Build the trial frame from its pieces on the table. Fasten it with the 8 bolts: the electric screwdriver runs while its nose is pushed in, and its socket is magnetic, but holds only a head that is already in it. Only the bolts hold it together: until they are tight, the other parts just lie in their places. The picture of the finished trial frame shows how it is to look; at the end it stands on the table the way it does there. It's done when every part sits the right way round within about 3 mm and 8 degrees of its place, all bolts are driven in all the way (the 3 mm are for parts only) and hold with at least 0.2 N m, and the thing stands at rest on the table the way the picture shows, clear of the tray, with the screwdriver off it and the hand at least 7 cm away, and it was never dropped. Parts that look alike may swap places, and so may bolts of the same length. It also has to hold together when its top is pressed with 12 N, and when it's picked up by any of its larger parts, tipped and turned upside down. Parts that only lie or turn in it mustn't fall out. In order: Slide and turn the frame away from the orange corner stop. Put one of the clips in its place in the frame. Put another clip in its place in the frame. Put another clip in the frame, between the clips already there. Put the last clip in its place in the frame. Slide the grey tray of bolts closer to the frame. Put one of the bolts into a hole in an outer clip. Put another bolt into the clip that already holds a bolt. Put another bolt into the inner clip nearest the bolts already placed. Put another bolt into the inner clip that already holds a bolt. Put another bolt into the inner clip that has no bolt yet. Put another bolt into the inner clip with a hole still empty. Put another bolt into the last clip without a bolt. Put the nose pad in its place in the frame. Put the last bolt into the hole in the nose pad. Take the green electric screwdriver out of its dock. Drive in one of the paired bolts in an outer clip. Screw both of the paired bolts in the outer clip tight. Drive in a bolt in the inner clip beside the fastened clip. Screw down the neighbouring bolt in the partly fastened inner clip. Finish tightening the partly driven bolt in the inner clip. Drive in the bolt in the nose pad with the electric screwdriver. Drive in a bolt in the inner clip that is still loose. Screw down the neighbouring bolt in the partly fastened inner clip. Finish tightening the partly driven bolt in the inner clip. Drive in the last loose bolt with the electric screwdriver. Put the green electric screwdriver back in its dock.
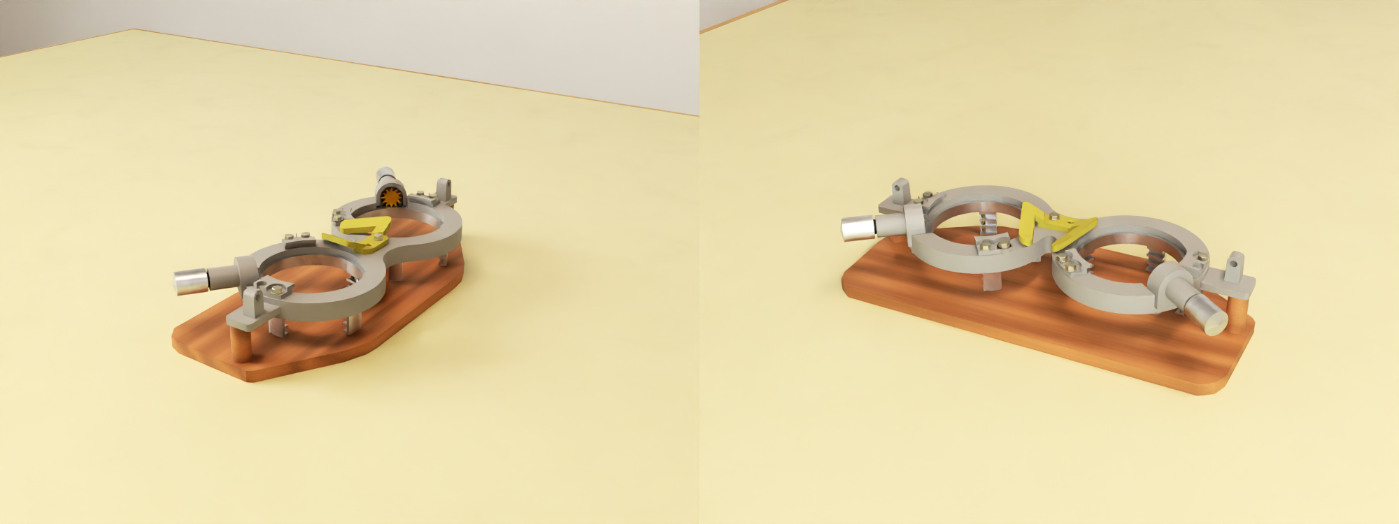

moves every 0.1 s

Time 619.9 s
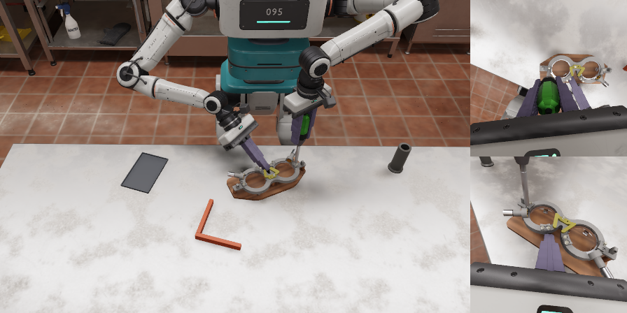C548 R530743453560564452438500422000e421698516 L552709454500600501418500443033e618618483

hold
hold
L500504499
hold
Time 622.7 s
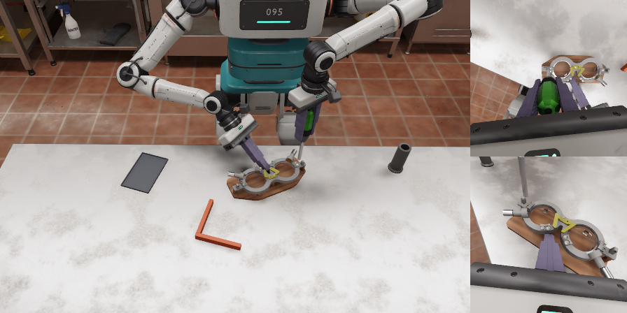C548 R530743453560564452438500422000e421698516 L555704454500600501418500443033e620616485

L505499497
L503499498
hold
hold
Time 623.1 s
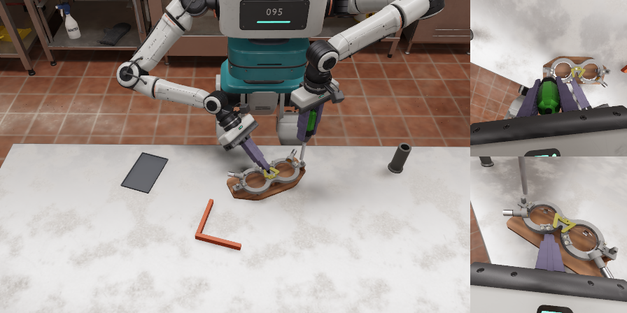C548 R530743453560564452438500422000e421698516 L556704453500600501418500443033e621616485

hold
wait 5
L500500499
hold
hold
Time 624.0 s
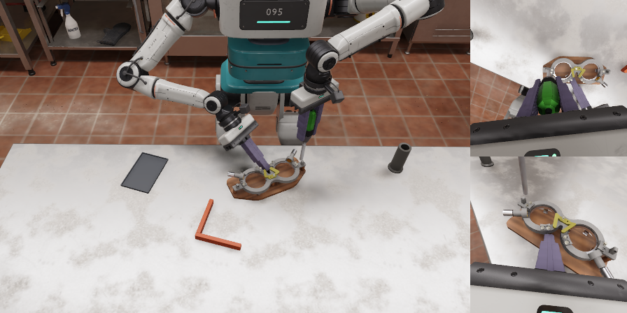C548 R530743453560564452438500422000e421698516 L556704453500600501418500443033e621616485

hold
hold
hold
hold
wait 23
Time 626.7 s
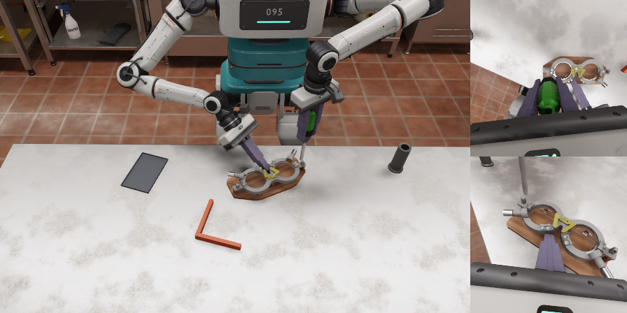C548 R530743453560564452438500422000e421698516 L556704453500600501418500443033e621617485

hold
hold
hold
hold
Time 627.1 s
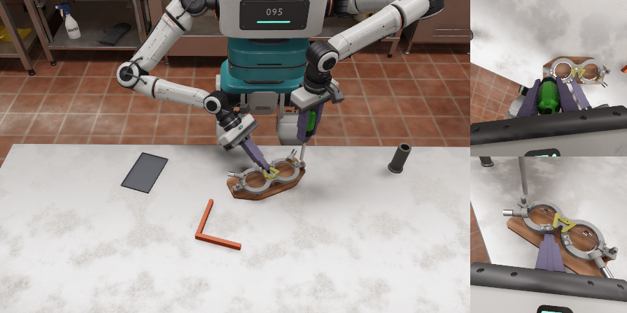C548 R530743453560564452438500422000e421698516 L556704453500600501418500443033e621617485

hold
hold
hold
hold
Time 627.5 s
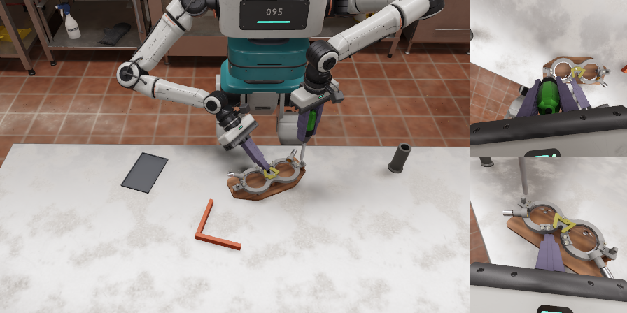C548 R530743453560564452438500422000e421698516 L556704453500600501418500443033e621617485

hold
hold
hold
hold
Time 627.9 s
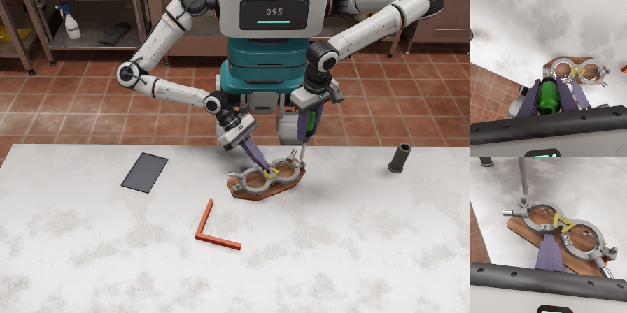C548 R530743453560564452438500422000e421698516 L556704453500600501418500443033e621617485

hold
hold
hold
hold
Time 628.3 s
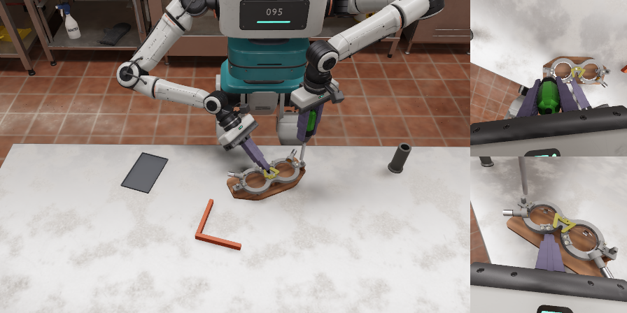C548 R530743453560564452438500422000e421698516 L556704453500600501418500443033e621617485

hold
hold
hold
hold
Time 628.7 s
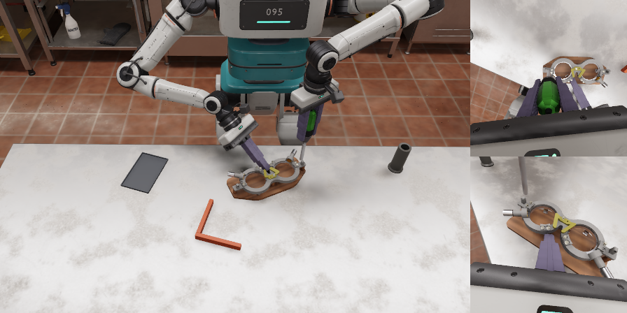C548 R530743453560564452438500422000e421698516 L556704453500600501418500443033e621617485

hold
hold
hold
hold
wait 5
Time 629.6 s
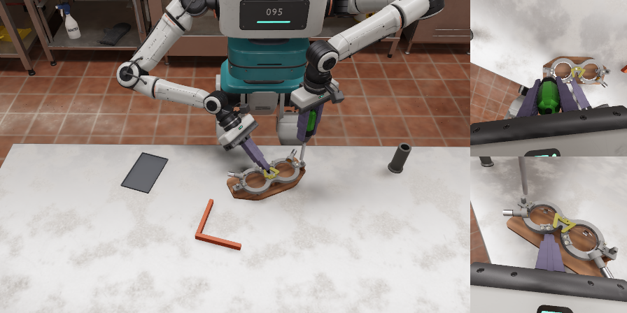C548 R530743453560564452438500422000e421698516 L556704453500600501418500443033e621617485

hold
hold
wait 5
L498500499
L496501498
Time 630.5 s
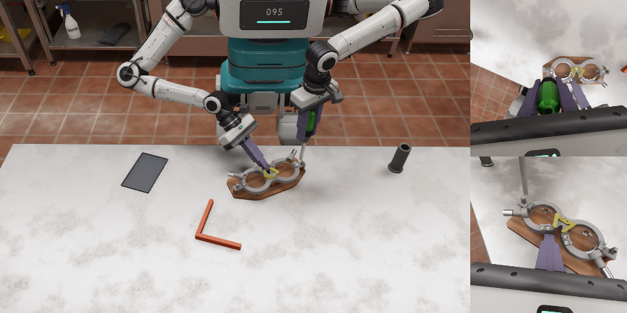C548 R530743453560564452438500422000e421698516 L555704453500600501418500443033e621617485

L495503496
L494505495
L495505496
L497505497
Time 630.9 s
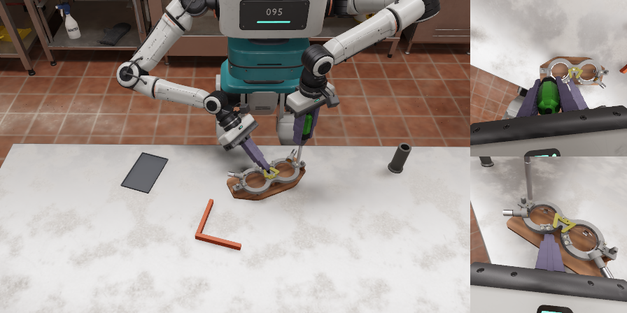C548 R530743453560564452438500422000e421698516 L553706452500600501418500443033e618618484

L499504498
L499502499
hold
L500500500
hold
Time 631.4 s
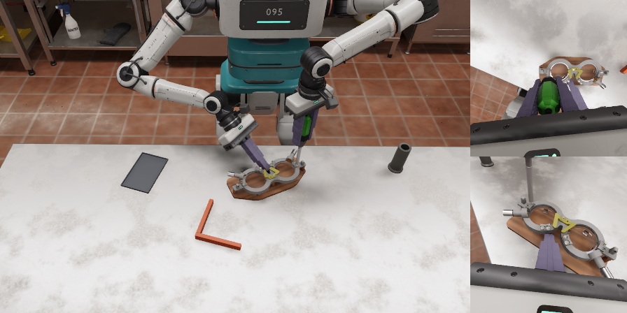C548 R530743453560564452438500422000e421698516 L553707452500600501418500443033e618618483

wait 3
L500500499
L500501499
L500502499
L500502499
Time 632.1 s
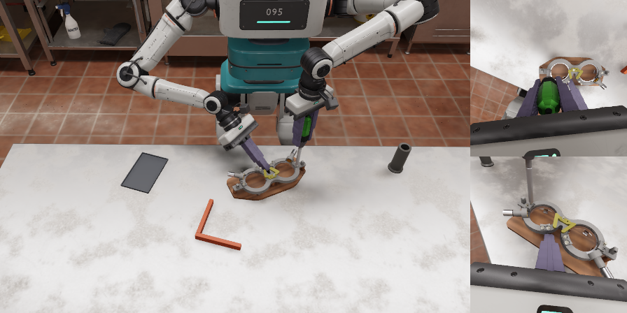C548 R530743453560564452438500422000e421698516 L553708451500600501418500443033e618619483

hold
hold
hold
hold
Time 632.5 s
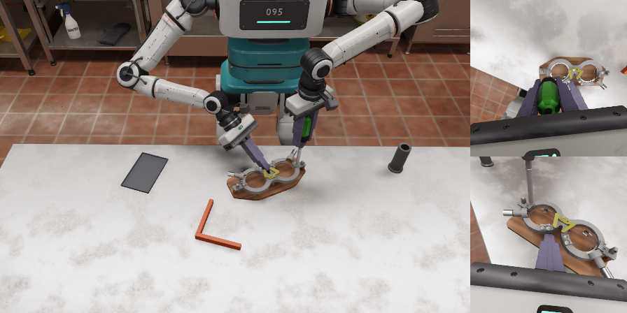C548 R530743453560564452438500422000e421698516 L553708451500600501418500443033e618619483

hold
hold
hold
hold
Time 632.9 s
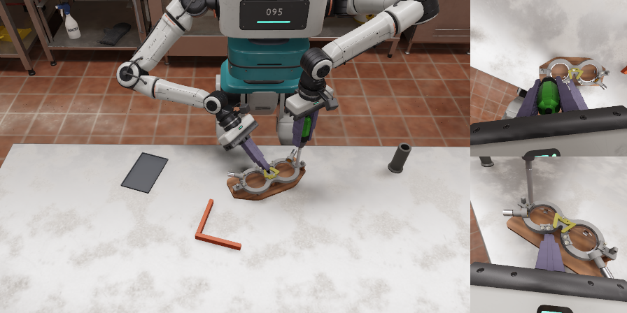C548 R530743453560564452438500422000e421698516 L553708451500600501418500443033e618619483

L501500499
L501500500
L501500500
L501500500
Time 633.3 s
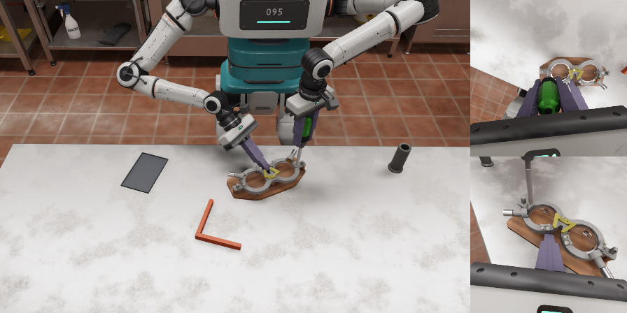C548 R530743453560564452438500422000e421698516 L553708452500600501418500443033e618619483

hold
Le498496501
L501499499
hold
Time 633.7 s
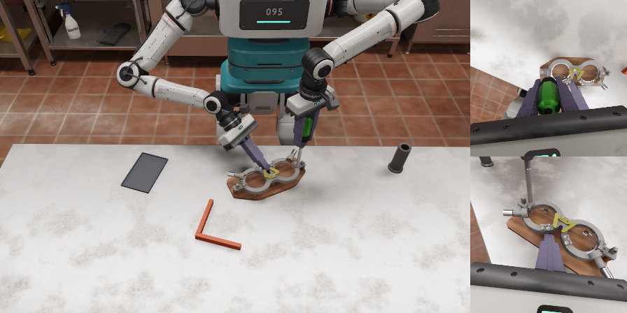C548 R530743453560564452438500422000e421698516 L554708452500600501418500443033e618618483

hold
hold
hold
hold
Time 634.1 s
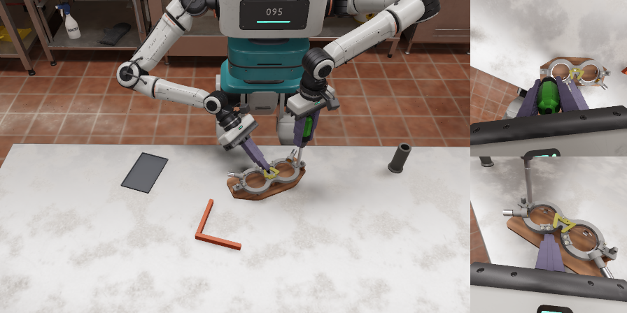C548 R530743453560564452438500422000e421698516 L554708452500600501418500443033e618618483

L499500499
L499501499
hold
L500501499
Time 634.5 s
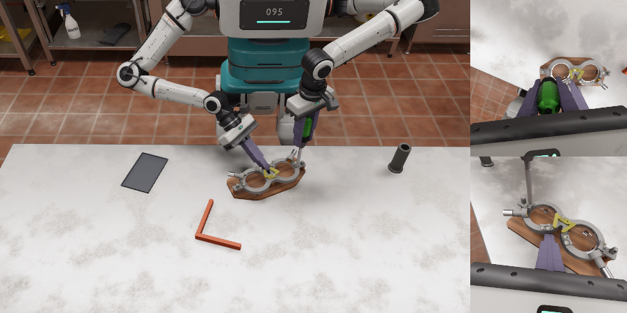C548 R530743453560564452438500422000e421698516 L554709452500600501418500443033e618618483

L500501499
L501502499
hold
L501503499
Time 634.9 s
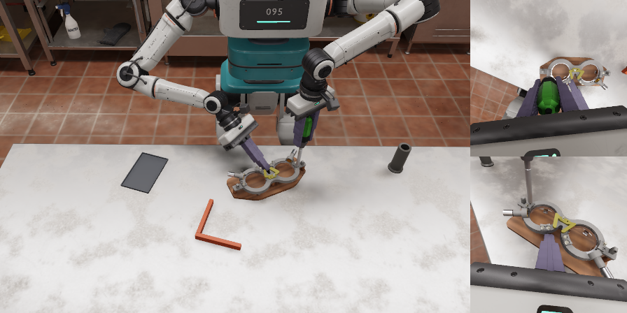C548 R530743453560564452438500422000e421698516 L554709452499600501418500443033e618618483

L500504499
hold
hold
L501504499
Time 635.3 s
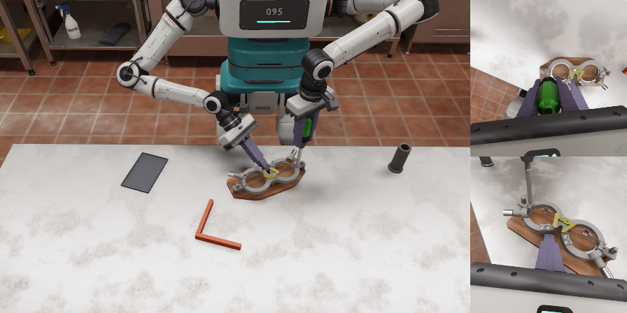C548 R530743453560564452438500422000e421698516 L554709452500600501418500443033e618618483

hold
L500504499
hold
L500504499
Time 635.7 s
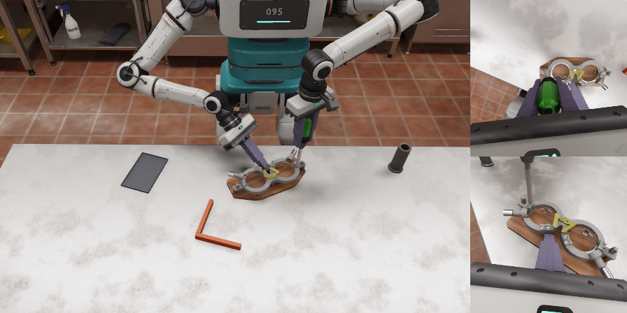C548 R530743453560564452438500422000e421698516 L554709452500600501418500443033e618618483

hold
L500504499
hold
hold
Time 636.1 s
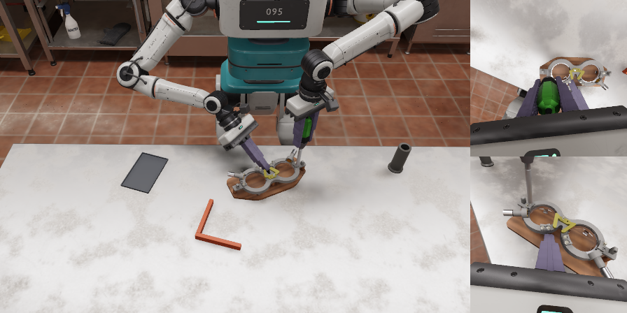C548 R530743453560564452438500422000e421698516 L554709452500600501418500443033e618618483

hold
hold
hold
hold
